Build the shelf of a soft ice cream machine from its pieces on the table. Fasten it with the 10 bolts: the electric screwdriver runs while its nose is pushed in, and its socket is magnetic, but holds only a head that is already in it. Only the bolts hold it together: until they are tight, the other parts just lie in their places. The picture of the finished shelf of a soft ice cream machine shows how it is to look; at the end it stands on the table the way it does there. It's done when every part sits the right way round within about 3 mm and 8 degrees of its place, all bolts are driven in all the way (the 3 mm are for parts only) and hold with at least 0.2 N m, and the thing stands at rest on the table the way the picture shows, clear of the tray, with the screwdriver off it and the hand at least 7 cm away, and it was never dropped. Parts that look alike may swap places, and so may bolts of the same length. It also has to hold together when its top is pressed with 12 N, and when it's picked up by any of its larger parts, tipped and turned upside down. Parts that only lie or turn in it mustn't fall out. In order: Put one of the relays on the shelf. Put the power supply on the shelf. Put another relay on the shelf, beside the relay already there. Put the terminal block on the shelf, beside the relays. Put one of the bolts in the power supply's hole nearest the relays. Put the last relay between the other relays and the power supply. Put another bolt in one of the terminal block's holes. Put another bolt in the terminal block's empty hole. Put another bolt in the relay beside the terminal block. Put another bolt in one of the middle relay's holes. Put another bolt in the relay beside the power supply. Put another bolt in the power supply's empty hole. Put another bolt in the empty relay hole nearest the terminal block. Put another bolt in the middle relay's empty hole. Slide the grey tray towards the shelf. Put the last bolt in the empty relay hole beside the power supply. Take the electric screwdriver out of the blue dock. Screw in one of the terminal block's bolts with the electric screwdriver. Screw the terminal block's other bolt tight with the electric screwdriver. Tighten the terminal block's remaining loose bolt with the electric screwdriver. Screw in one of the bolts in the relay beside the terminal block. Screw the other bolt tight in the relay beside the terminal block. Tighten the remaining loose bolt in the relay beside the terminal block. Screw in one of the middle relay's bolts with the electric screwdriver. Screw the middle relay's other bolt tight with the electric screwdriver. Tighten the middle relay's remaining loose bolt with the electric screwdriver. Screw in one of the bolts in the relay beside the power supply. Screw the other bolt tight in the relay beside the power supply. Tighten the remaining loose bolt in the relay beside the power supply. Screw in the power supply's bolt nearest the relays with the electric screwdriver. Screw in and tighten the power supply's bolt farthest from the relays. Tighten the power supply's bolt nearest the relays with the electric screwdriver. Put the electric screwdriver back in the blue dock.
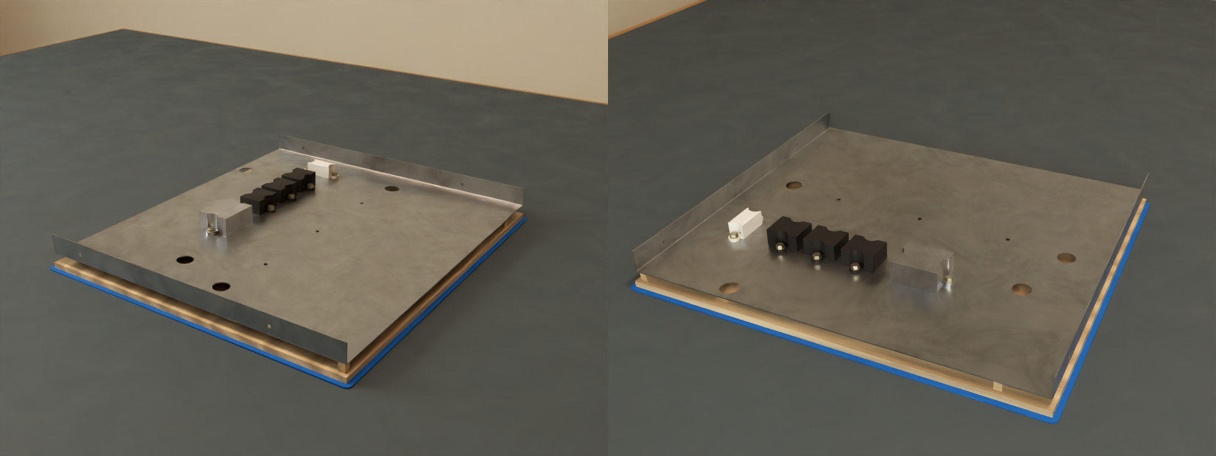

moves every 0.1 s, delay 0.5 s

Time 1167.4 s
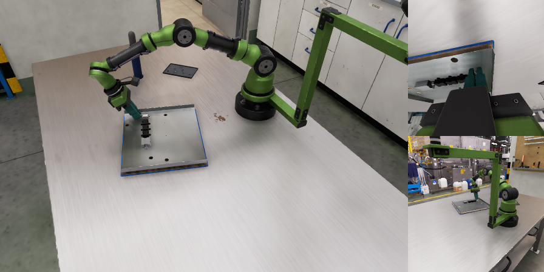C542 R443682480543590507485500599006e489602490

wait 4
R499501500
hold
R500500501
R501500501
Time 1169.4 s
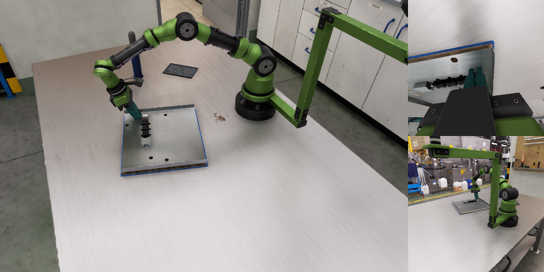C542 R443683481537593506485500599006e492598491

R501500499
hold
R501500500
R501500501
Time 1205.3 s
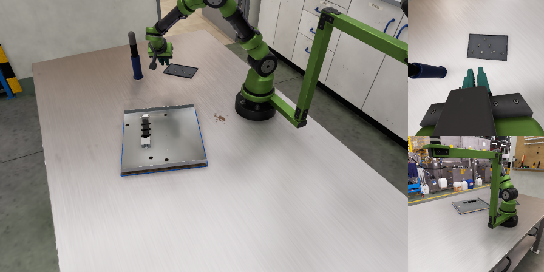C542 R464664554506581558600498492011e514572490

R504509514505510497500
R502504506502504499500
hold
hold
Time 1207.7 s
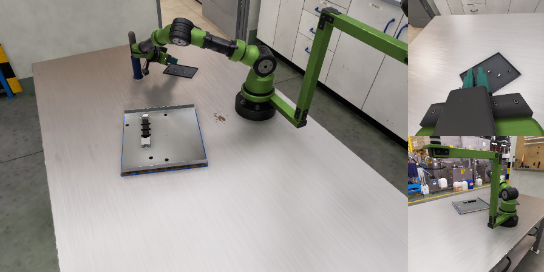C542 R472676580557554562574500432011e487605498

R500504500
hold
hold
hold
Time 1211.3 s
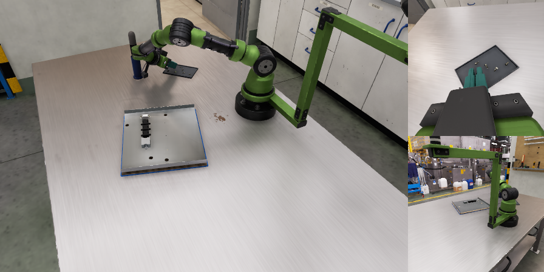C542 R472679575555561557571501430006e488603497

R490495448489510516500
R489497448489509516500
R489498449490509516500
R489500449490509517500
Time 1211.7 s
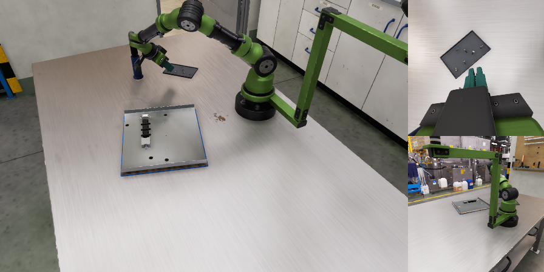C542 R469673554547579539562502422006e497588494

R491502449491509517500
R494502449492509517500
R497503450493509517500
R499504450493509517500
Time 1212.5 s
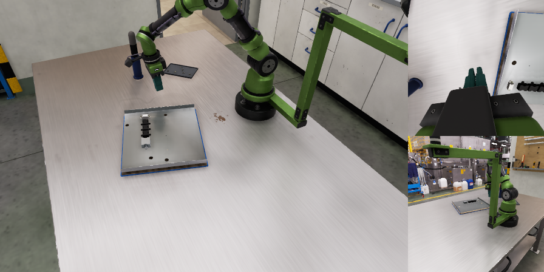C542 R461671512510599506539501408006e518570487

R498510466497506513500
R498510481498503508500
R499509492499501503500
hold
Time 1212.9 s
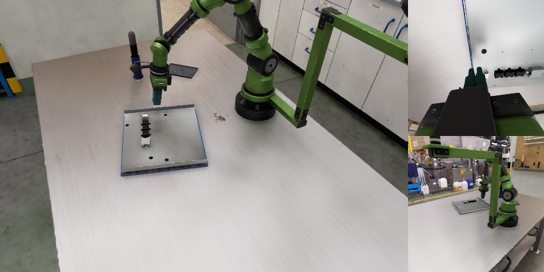C542 R460673490483599497526501403006e529565483

hold
hold
R500500500
hold
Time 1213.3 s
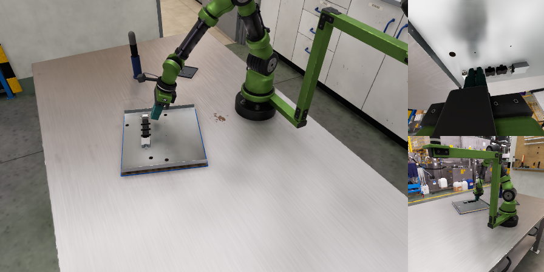C542 R459678473462592494515500401006e531565479

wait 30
R499501500
R496504499500500499500
R494506499500500498500
R495506499500500498500
R498506499500500498500
R499504499500500497500
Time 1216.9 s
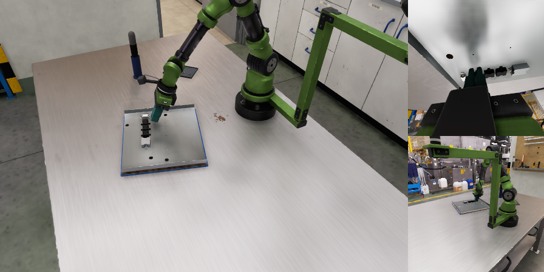C542 R459679473461592494515500401006e530566479

R500503500501500497500
R500501500501500498500
hold
hold
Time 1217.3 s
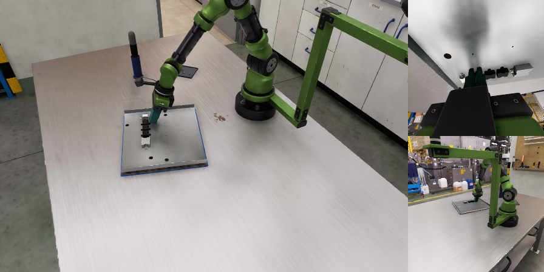C542 R458681473463593494515500401006e527567478

hold
R500500500
hold
hold
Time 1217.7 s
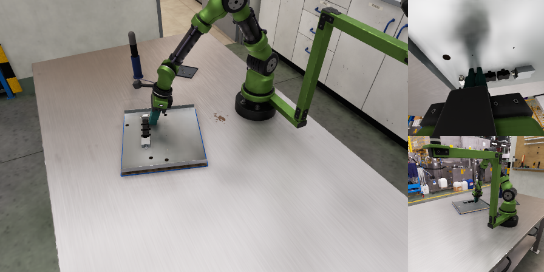C542 R457683472467594495515500401006e526569476

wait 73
R500500500500500500515
R500500500500500500505
hold
hold
hold
hold
R500497500
R500491501
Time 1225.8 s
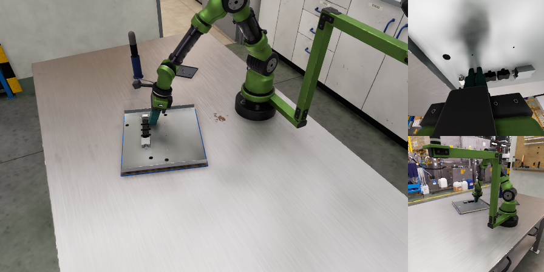C542 R457683472467594495515500401007e526569476

R500486509501498496500
R500484524502494490500
R502483538504491485500
R503484546505489483500
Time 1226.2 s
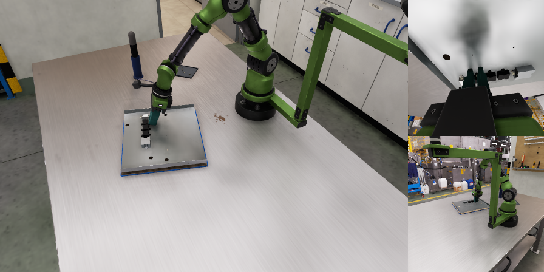C542 R457683472467594495515500401011e526569476

R503486549505488484500
R502488550504488487500
R503490550503489491500
R503493550503488494500
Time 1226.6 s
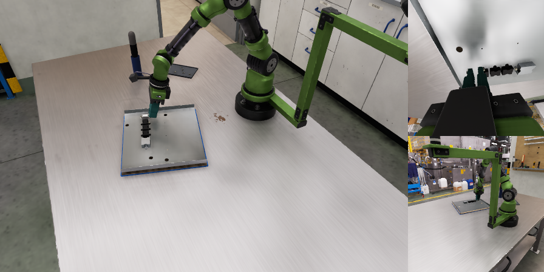C542 R458677479477597495521500402011e527567478

R503495550503488495500
R503497550502488496500
R503499551503488496500
R503500551504487495500
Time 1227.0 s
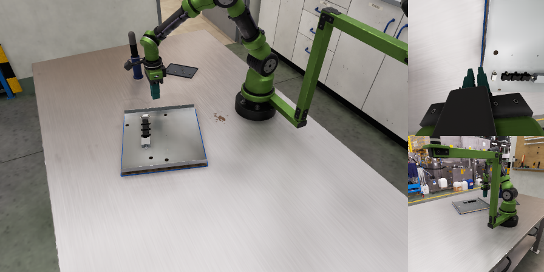C542 R459671501499600500538500408011e522568484

R503501551506487493500
R504503552508487492500
R504506552512488489500
R504508551517488485500
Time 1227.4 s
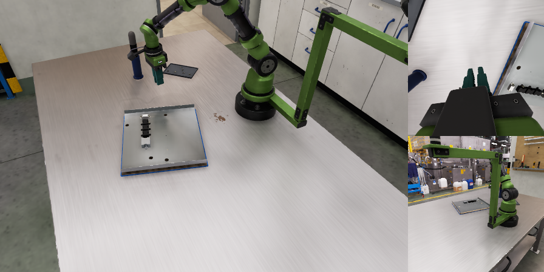C542 R461669523505600503554500416011e517569492

R503509547521489483500
R502509540523490483500
R501509535525492482500
R500509532526492482500e474543483
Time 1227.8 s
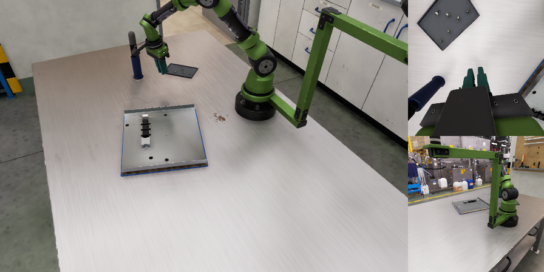C542 R462669542514598513568500426011e511573498

R500507526522493485500
R499504519516495490500
R499502511510497494500
R500501504
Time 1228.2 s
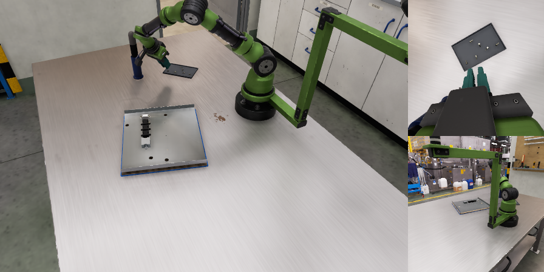C542 R464673565534582546580501440011e499586496

hold
hold
hold
hold
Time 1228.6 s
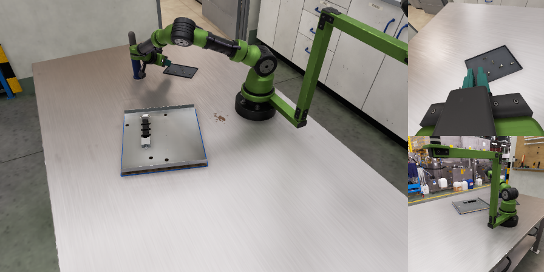C542 R464676575544557570585500447011e489602491

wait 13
R500503500
R500508500501500500500
R500513500
R500515499
R500513500
R500509500
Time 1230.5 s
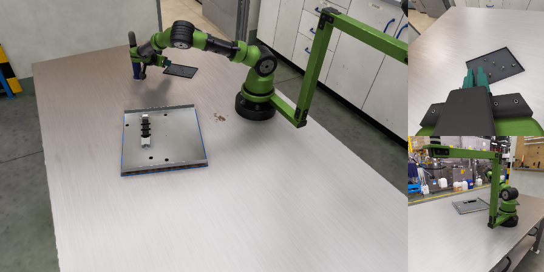C542 R464676575544555571585500448011e489604490

R500505500
hold
hold
R500500500
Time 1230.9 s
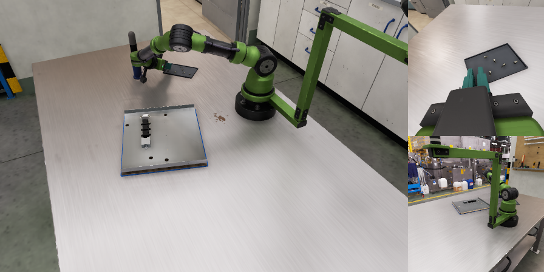C542 R465681575544554571585500448011e487608490

hold
hold
hold
R500500500500500500497
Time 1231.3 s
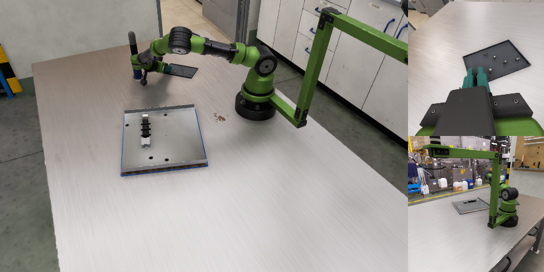C542 R465683575544554572585500448011e487609490

R500500500500500500497
R500500500500500500504
hold
R500500500500500500504
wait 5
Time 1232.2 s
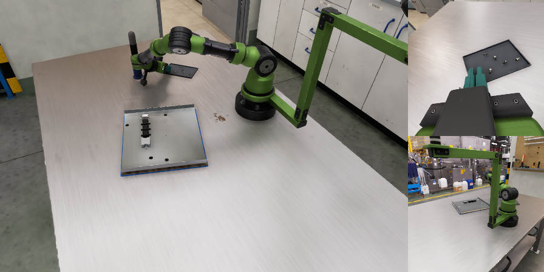C542 R465684575544555571585500448006e487609490

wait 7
R500499499
R500494497499500500500
R500489492497502502500
R499486478494505505500
R498484464490508507500
R499484456487510508500
R500485452486511510500
R500487449486512511500
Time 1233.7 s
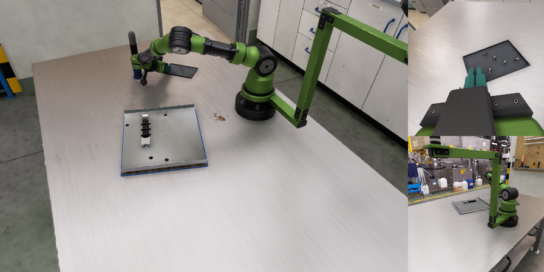C542 R465682575544555571585500448006e487608490

R500490448486513512500
R498493447486512513500
R498495446487512514500
R497497446488513514500
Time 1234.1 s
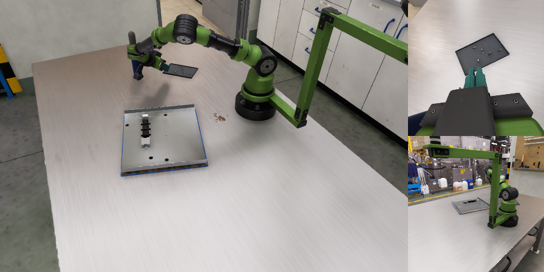C542 R464677564544566561580501441006e492597488

R496498446488512514500
R496499446489512515500
R496500447490512516500
R497502448491512516500
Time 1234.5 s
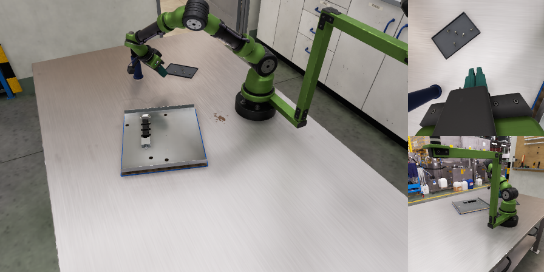C542 R463671539538586535567501426006e501585486

R499503448491512516500
R501504449492511516500
R503505450493511516500
R503506450494511516500
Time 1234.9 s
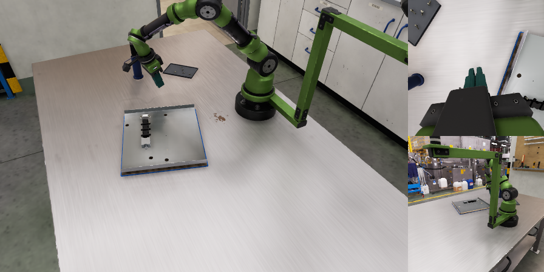C542 R461670515522597514552501415006e511576483

R502508451495511516500
R500510455496510516500
R500511462497509514500
R500511476498506509500
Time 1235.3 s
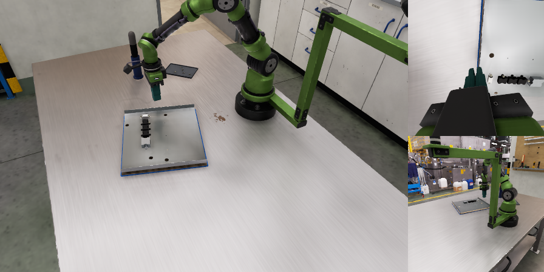C542 R460672492499600500536501407006e523569479

R500510489
R499506497
hold
hold
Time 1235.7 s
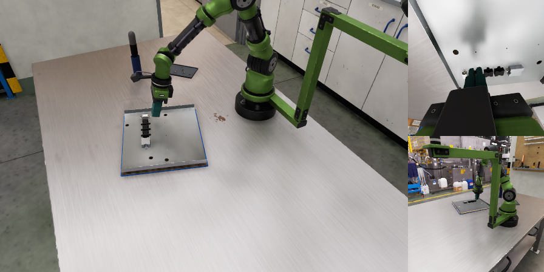C542 R461675471474596495521501402006e533567474

hold
R500500500
hold
hold
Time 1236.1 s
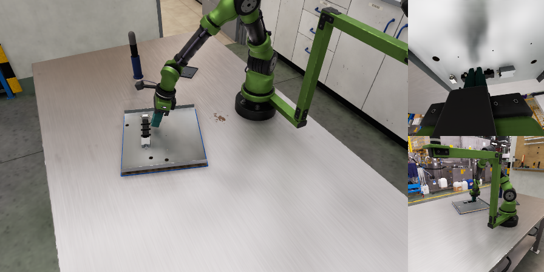C542 R461679465466594495515500401006e533568470

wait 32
R498502499
R495505499
R494507500
R496507500
R498505500
R500504500
hold
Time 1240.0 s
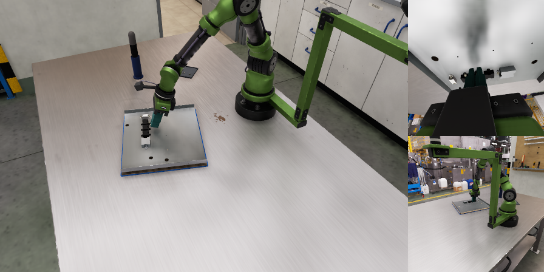C542 R460680464466594495515500401006e533568469

R500501500
hold
hold
hold
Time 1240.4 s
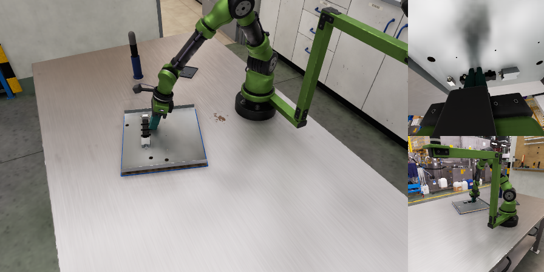C542 R459682465466594495515500401006e530570469

R500500500500500499500
hold
hold
hold
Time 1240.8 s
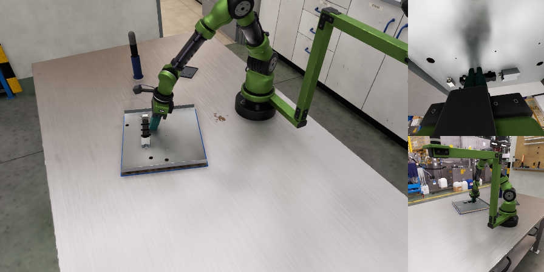C542 R459683464466594495515500401006e529570469

hold
hold
hold
hold
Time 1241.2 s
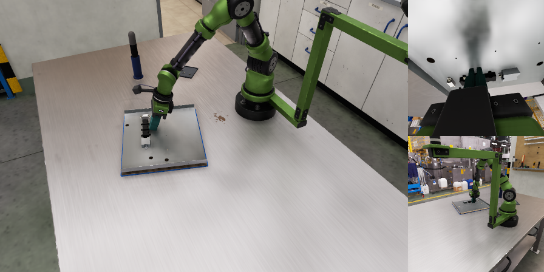C542 R459683465467594495515500401006e529570469

hold
hold
hold
hold
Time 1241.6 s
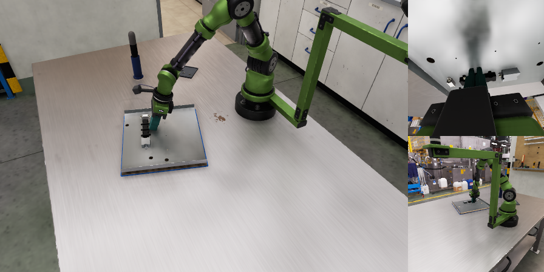C542 R459683465467594495515500401006e529570469

hold
hold
hold
hold
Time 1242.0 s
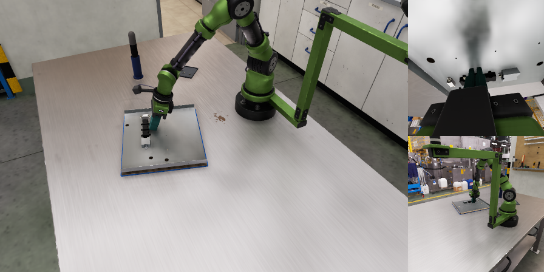C542 R459683464467594495515500401006e529570469

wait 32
R500500500500500500514
R500500500500500500506
hold
hold
hold
hold
R500499500
R500494501500501500500
R500487503500503499500
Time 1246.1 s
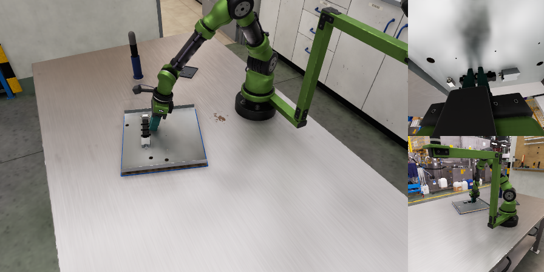C542 R459683464467594495515500401012e529570469

R501483516499510494500
R503483531499520489500e506504489
R504484540499526486500e500511481
R503485541498528485500e490515483
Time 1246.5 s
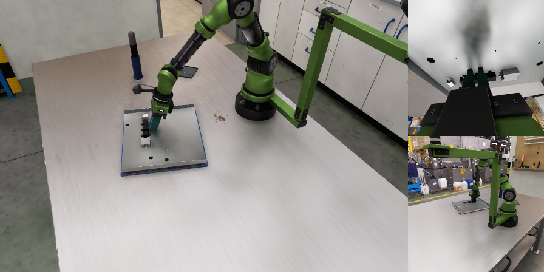C542 R459682465467594495515500401012e529570469

R501488543497529484500e478516492
R500491543495529485500
R499493543493529486500
R499494544492529486500
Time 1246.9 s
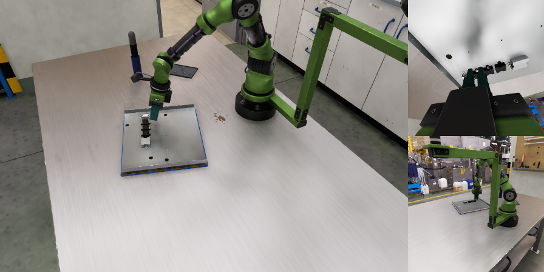C542 R460675474477597500494498400012e532570467

R501494544491529487500
R502495544489529489500
R504496544487528490500
R506497544487528491500e470516536
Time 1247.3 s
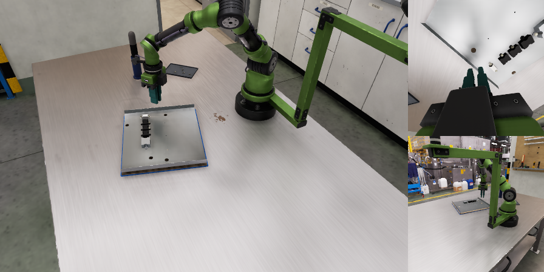C542 R460670492500600498452498412012e524576464

R507499543486529493500
R508501543485529495500
R509501542485529497500
R509502542485529498500
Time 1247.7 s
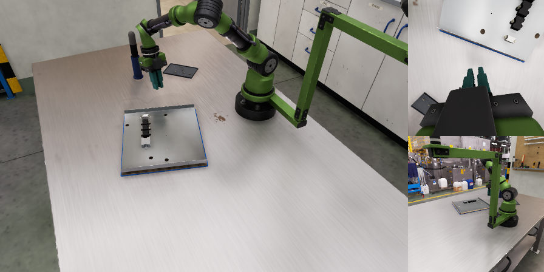C542 R461668512513597479419499441012e509580476

R509504542485529500500
R509506542485529501500
R508508542485528503500
R506510543485528505500
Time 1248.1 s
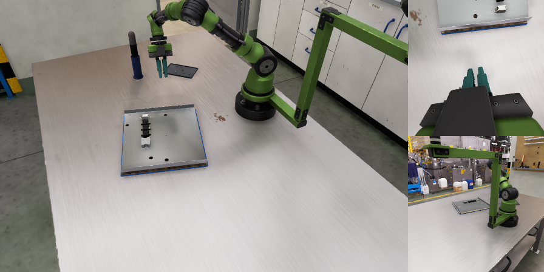C542 R464668528510590457403499476012e499586494

R505512543486528506500
R505513540487527507500
R503511531491521506500e503521527
R502508521494514504500e498519514
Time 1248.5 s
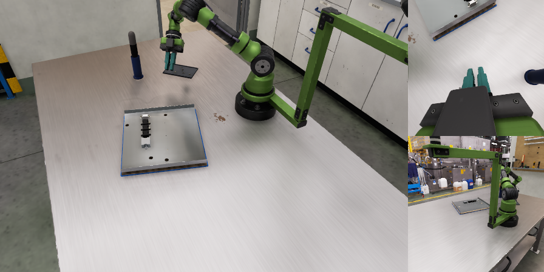C542 R469670549483575436403499525012e496591516

R501505511497508502500
R501502504
hold
hold
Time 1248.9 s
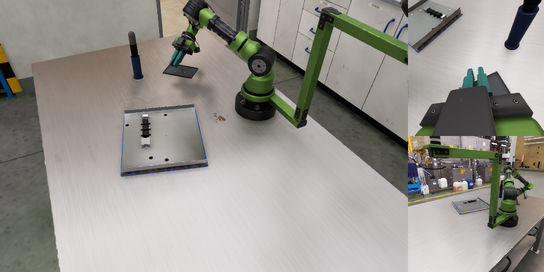C542 R471674565453560435419500558012e499600536

hold
hold
hold
hold
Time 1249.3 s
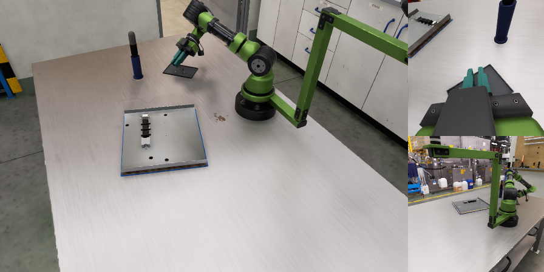C542 R471676571442554439428501569012e498605540

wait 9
R500501500
R499507500
R499512500
R500514500
R500514500
R500510500
R500506500
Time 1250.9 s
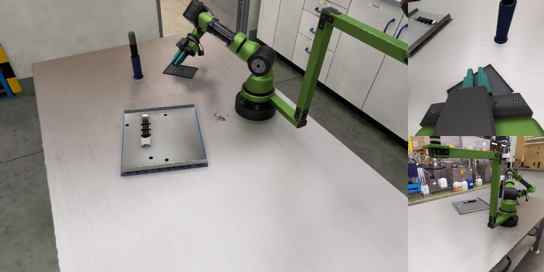C542 R472677571442555439428501569012e498605540

hold
hold
hold
hold
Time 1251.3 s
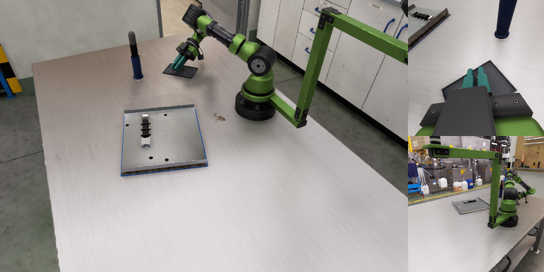C542 R471683571443555439428501569012e497609541

hold
hold
R500500500500499500496
hold
hold
R500500500500500500497
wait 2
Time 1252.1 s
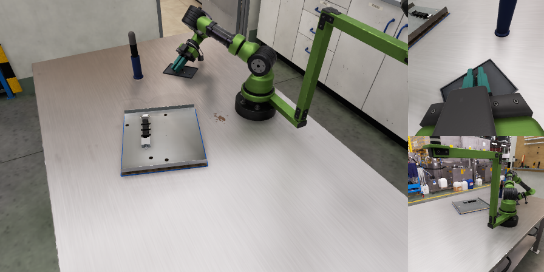C542 R471684571442555439428501569012e497610541

hold
hold
hold
hold
